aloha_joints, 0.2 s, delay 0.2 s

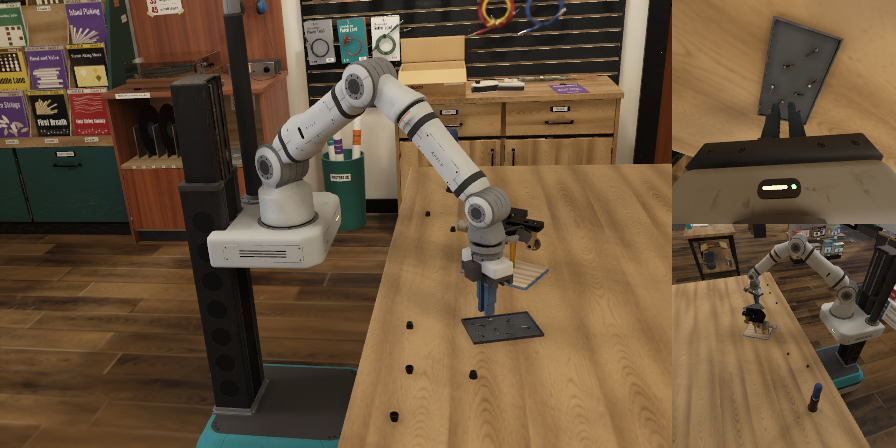R joints 35 50 83 0 48 109, 572 -365 52, 0 0 -100, 58 -81 0, 11. Torso joints 455. Base. Camera 529 -1617 758, -19 91 -38, 98 18 -7
[0.619, 0.865, 1.444, 0.000, 0.835, 1.898, 0.10, 0.455, 0.000, 0.000, 0.000]

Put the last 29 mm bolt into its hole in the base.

[0.619, 0.889, 1.442, 0.003, 0.806, 2.465, 0.10, 0.455, 0.000, 0.000, 0.000]
